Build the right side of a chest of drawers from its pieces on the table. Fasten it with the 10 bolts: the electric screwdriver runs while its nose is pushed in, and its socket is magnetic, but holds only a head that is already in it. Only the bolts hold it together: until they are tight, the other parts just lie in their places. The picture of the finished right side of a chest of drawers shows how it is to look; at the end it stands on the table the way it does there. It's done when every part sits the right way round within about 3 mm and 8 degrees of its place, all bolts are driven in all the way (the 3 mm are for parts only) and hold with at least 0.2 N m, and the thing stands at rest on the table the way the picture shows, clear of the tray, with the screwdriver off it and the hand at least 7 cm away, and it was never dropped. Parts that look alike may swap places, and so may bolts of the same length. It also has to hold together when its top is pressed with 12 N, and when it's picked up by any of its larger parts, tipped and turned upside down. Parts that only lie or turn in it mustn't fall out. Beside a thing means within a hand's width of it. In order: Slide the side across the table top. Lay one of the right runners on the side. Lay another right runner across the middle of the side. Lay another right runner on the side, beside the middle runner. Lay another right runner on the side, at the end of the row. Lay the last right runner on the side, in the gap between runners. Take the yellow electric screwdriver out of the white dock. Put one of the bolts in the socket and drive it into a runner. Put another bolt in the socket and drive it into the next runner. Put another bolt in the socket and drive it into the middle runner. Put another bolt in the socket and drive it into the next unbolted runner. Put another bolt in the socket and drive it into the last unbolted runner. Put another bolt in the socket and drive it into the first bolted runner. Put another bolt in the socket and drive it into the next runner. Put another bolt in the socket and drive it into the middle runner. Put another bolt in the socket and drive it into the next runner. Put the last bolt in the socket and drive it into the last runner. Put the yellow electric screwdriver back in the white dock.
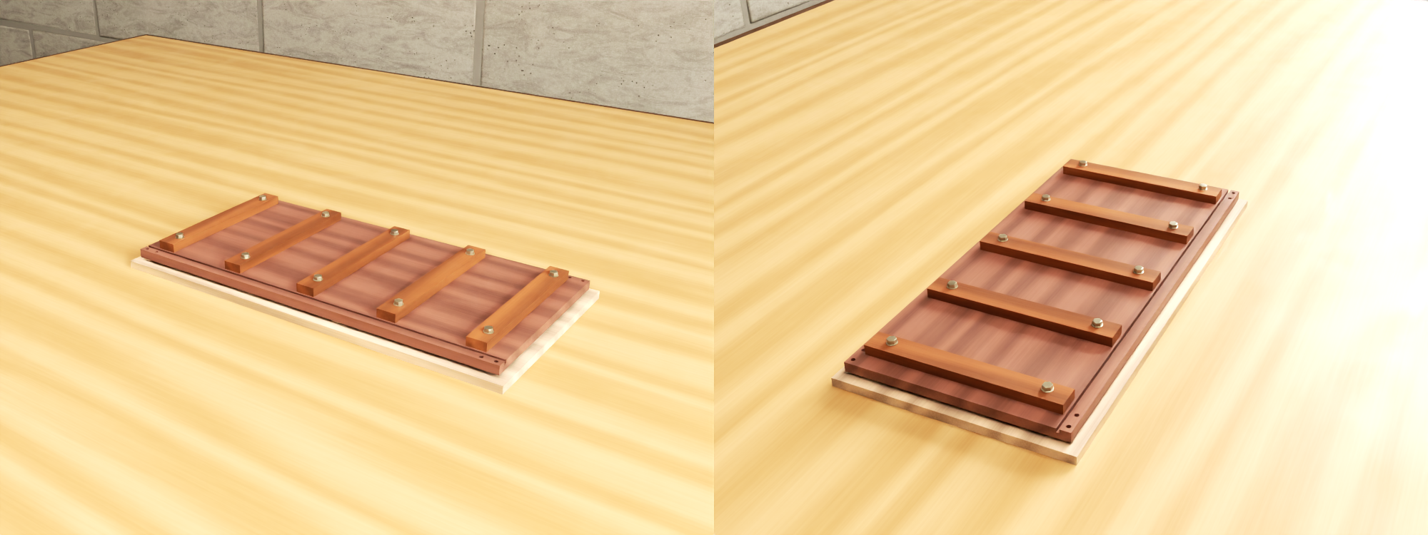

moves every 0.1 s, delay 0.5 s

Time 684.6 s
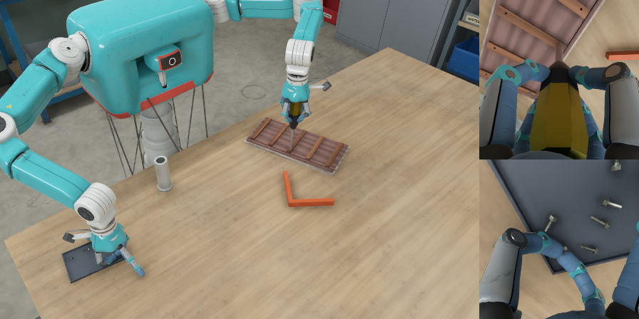C543 R422725396500600500556500583000t500495611i596500608m500507611r406500611e360651428 L543687496501600499571498430027t500521620i521500621m500481620r481500620e557630568

R500498500i495500504m500495497r502500502 Li461505470m505532476r533506476
R500496500i495500504m500495497r504500503 Li461505470m505532476r533506476
R500493500t500502499i495500504m500497498r502500501 Lt501475484i461505470m505532476r533506475
R500490500i495500504r500500499 Lt501475484i461505470m505532476r533506475
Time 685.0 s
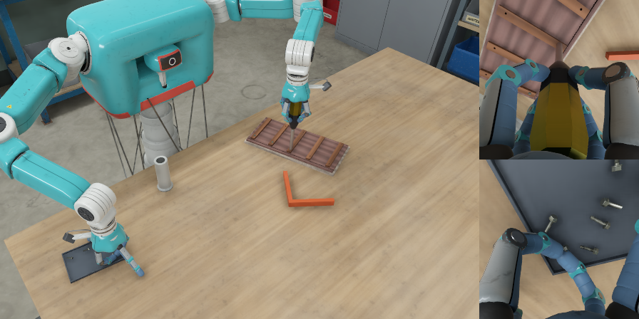C543 R422725396500600500556500583000t500495610i593500611m500507610r409500613e360651428 L544687496501600499571498430027t500521620i521500621m500481620r481500620e557630568

R500488499i497500502 Lt501475484i461505470m505532476r533506475
R499488499r495500497 Lt501475484i461505470m505532476r533506475
R500489500i501500499 Lt501475484i461505470m505532476r533506475
R501491500i499500500 Lt501475484i461505470m505532476r533506475
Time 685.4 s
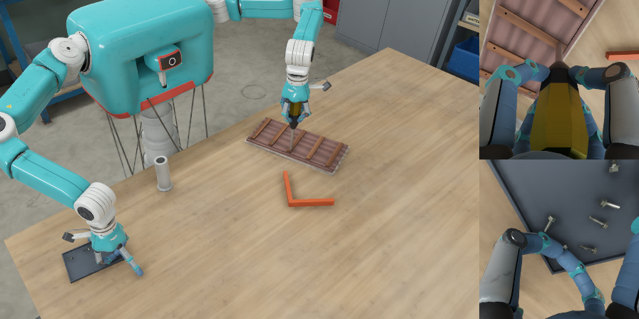C543 R422724396500600501556500583000t500495611i591500613m500506611r412500616e360650428 L543687496501600499571498430027t500521620i521500621m500481620r481500620e557630568

R501494500 Lt501475484i461505470m505532476r533506475
Rr500500499 Lt501475484i461505470m505532476r533506475
Rr501500500 Lt501475484i461505470m505532476r533506475
Rr502500501 Lt501475484i461505470m505532476r533506475
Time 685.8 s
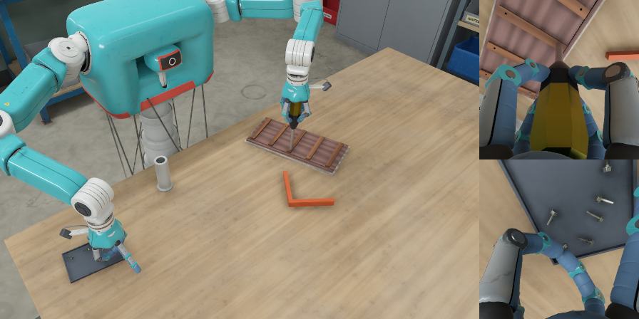C543 R422720396500600500556500583000t500495611i587500616m500506611r413500616e359649428 L544687496501600499571499430027t500521620i521500621m500481620r481500620e557630568

Rr502500502 Lt501475484i461505470m505532476r533506475
R500498500 Lt501475484i461505470m505532476r533506475
Lt501475484i461505470m505532476r533506475
Rr501500500 Lt501475484i461505470m505532476r533506475
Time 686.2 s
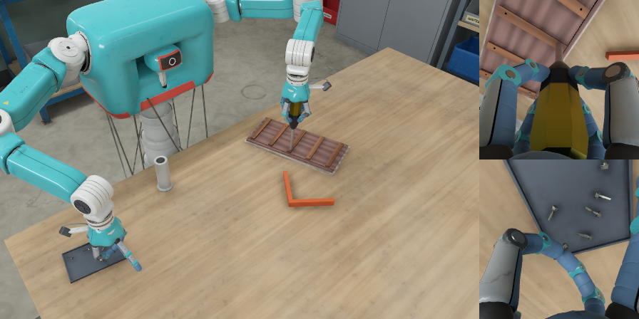C543 R422719396500600500556500583000t500495611i586500616m500506611r411500614e359648428 L544687496501600499571499430027t500521620i521500621m500481620r481500620e557630568

Rr499500499 Lt501475484i461505470m505532476r533506475
Rr500500499 Lt501475484i461505470m505532476r533506475
Rr501500500 Lt501475484i461505470m505532476r533506475
Rr501500501 Lt501475484i461505470m505532476r533506475
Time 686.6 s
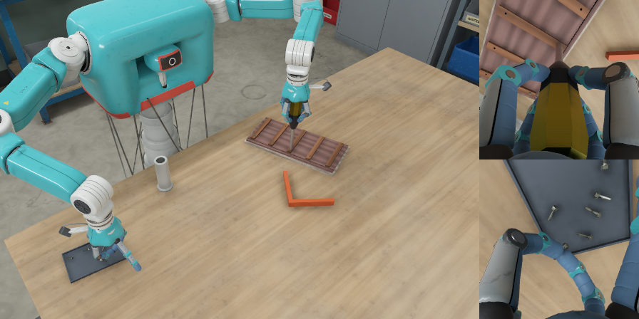C543 R422719396500600501556500583000t500495611i586500616m500506611r412500616e359648428 L544687496501600499571499430027t500521620i521500621m500481620r481500620e557630568

Lt501475484i461505470m505532476r533506475
Lt501475484i461505470m505532476r533506475
Lt501475484i461505470m505532476r533506475
Lt501475484i461505470m505532476r533505475
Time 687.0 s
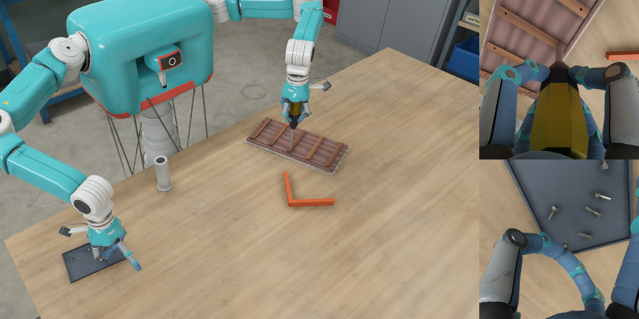C543 R422719395500600501556500583000t500495611i586500616m500506611r413500616e359648428 L544687496501600499571499430027t500521620i521500621m500481620r481500620e557630568

Lt501475484i461505470m505532476r533505475
Lt501475484i461505470m505532476r533505475
Lt501475484i461505470m505532476r533505475
Lt501475484i461505470m505532476r533505475
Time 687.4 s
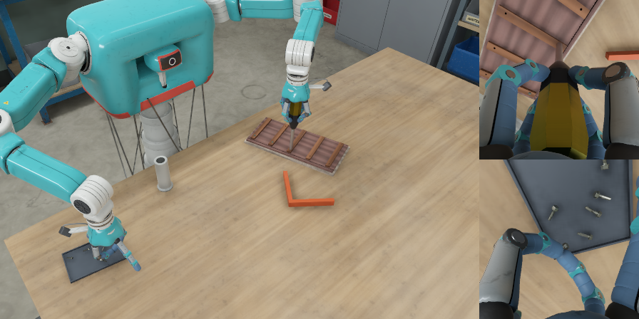C543 R422719395500600501556500583000t500495611i586500616m500506611r414500616e359648428 L544687496501600499571499430027t500521620i521500621m500481620r481500620e557630568

Lt501475484i461505470m505532476r533505475
Lt501475484i461505470m505532476r533505475
Lt501475484i461505470m505532476r533505475
Lt501475484i461505470m505532476r533505475
